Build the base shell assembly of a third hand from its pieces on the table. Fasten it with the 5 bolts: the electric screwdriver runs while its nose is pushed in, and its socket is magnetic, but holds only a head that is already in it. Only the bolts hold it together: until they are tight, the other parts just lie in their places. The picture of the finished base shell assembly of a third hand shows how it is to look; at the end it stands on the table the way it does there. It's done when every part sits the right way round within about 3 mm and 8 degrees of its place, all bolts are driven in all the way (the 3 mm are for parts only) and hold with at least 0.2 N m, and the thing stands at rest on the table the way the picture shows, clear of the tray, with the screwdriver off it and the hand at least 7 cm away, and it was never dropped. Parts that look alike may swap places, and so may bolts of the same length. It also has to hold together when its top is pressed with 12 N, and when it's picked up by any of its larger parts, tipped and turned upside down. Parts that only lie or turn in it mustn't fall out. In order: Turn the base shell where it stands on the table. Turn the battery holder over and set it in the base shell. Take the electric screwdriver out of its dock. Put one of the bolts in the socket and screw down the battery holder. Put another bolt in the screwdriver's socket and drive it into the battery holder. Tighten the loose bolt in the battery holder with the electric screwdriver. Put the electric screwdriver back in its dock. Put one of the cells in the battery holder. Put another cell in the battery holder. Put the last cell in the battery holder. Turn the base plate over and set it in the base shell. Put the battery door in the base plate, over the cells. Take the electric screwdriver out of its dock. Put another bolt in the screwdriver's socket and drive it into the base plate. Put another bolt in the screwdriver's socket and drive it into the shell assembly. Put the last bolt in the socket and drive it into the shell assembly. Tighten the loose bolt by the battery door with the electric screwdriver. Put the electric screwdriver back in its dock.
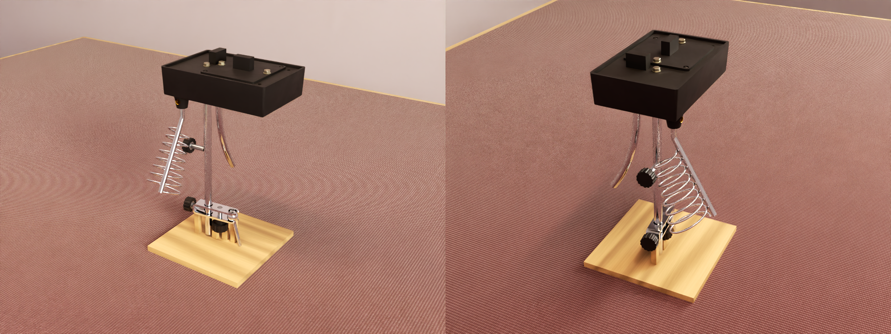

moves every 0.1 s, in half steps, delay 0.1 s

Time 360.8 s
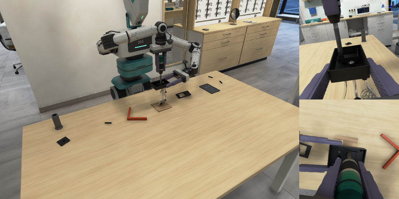C532 R515629537499600499412499452034e444574517 L519655545414517452451500587075e591626649

R500504500
R500502500
R500502500
R498500499
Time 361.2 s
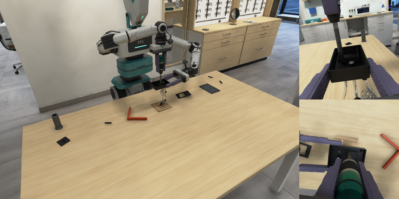C532 R515629536499600499412499452034e444574517 L519655545414517452451500587075e591626649

hold
hold
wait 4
R500500500
R500492500
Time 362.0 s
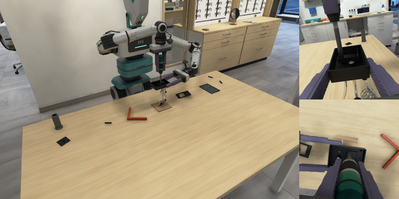C532 R515628536499600499412499452034e444574517 L519655545414517452451500587075e591626649

R500482500
R501472498
R503468497
R503466497
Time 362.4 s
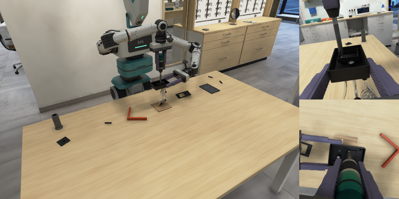C532 R515625536499600500412499452034e444573518 L519655545414517452451500587075e591626649

R503470499
R501482498
R501494498
hold
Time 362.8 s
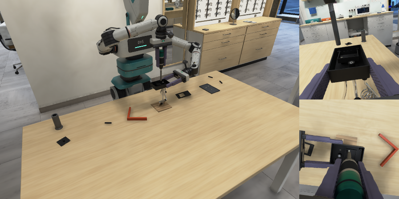C532 R515620536499600500412499452034e445570519 L519655545414517452451500587075e591626649

hold
hold
hold
hold
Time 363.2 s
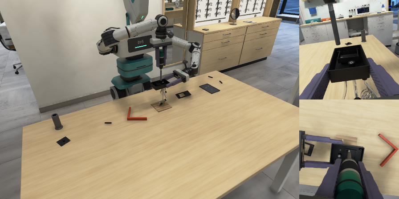C532 R515620536499600500412499452034e445570519 L519655545414517452451500587075e591626649

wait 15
L500506500501500498506
hold
L500506500501500498514
hold
L500506500501500498508
hold
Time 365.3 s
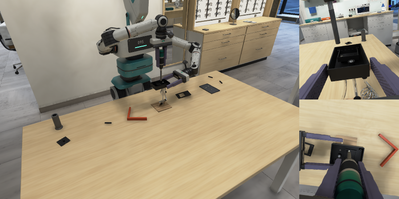C532 R515620536499600500412499452034e445570519 L519655545414518452451500587089e591626649

L498500499
hold
hold
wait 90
R501496496501498498500 L503498503500500500514
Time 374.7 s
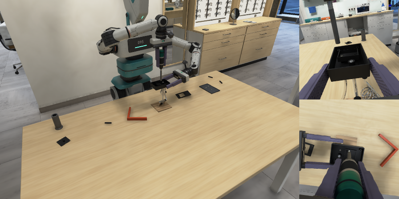C532 R515620536499600500412499452034e445570519 L519655545414518452451500587083e591626649

R507494479501490496500 L518496510
R511492459502482492500 L536492518
R516496440506472489500 L554490528
R520502427505464485500 L564492536501500496493
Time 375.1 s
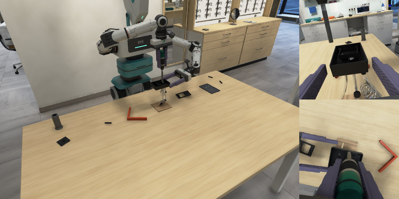C532 R517619530503600502418503443034e444571518 L524654548414518452451500587097e591625652

R521518425503460484500 L573504541506500487500
R522532425501460484500 L580518543511500478483e510456535
R523546430502460482500e489540484 L586530545516502470500
R521554437501464484500 L589540548518502464474
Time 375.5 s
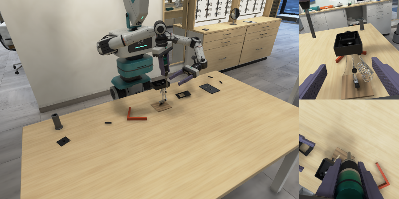C532 R523626511514599508443515419034e440581514 L544657558418535454451501587097e593615662

R513544454500472487500 L589546548519502462500
R509528473499482491500 L587550548519502462474
R504512489497492495500 L587548548519502462500
R501502496499498497500 L589548550521502463491
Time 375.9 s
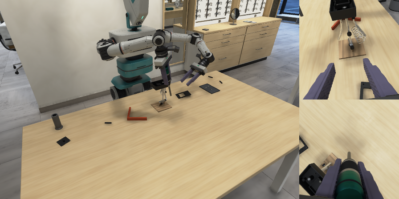C532 R526633504520597510457518412034e439586512 L563668569432563462452502588061e593610666

L591546549521502463500
R499498502 L591544549519502462490
L592544547519502462500
L590542546521502463490
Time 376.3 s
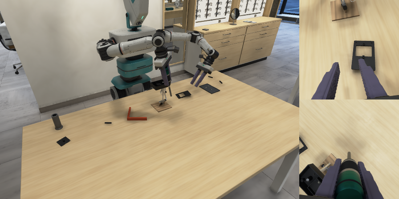C532 R525634504520597510457518412034e439587512 L584678580453584473454503589042e593608668

L589538548521502463500e501486498
L589536550521502463491
L589534548519502462500
L588534546521502463491
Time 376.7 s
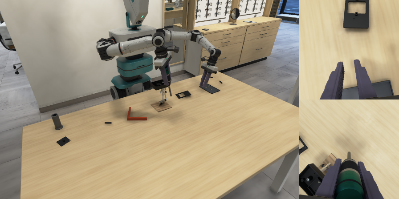C532 R525634504520597510457518412034e439586512 L604686591478597487456502590023e593606668

L589530548520502465500
L584528546517502468496
L564522536513500475500
L539514521510500482500
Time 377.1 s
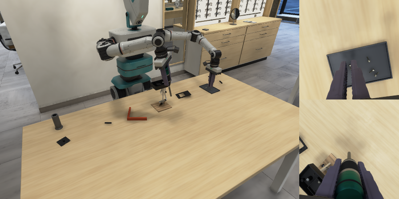C532 R525634504520597510457518412034e439586512 L621692600501600500457500590009e594606667

L518506508
L506502502
hold
hold
hold
